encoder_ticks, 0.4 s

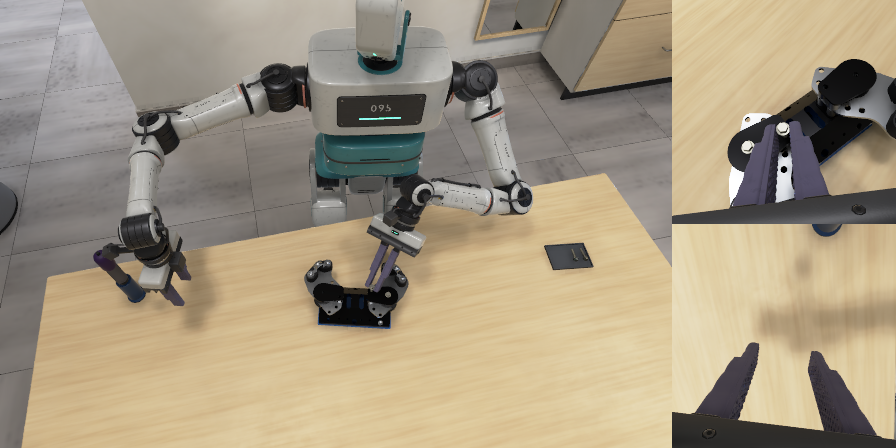R joints 79 69 -70 82 -95 98 -73, 471 -486 149, 0 0 -100, -99 10 0, 55. L joints 46 22 -62 123 28 -86 42, 459 -24 111, 54 -38 -75, -57 -82 0, 13. Torso joints 318. Base. Camera 926 -127 1114, -54 1 -84, 4 100 -1
2945,2839,1249,2978,964,3167,1219,55,2570,2303,1344,3445,2370,1070,2524,13,318,0,0,2048

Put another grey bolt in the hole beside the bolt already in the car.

2945,2839,1248,2978,964,3167,1218,55,2566,2303,1341,3445,2365,1073,2525,0,318,0,0,2048
